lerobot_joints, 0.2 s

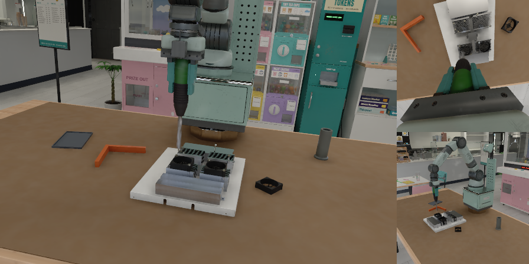R joints 0 27 -1 107 1 47 0, 456 -33 267, -1 0 -100, 1 100 0, 37. Camera 1210 152 428, -93 -17 -33, -20 98 7
{"j1.pos": -0.3, "j2.pos": 27.0, "j3.pos": -0.8, "j4.pos": 107.0, "j5.pos": 0.6, "j6.pos": 46.5, "j7.pos": -0.4, "grip.pos": 39}

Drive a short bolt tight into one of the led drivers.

{"j1.pos": 2.3, "j2.pos": 33.4, "j3.pos": -1.1, "j4.pos": 98.0, "j5.pos": 0.7, "j6.pos": 48.8, "j7.pos": -3.2, "grip.pos": 0}
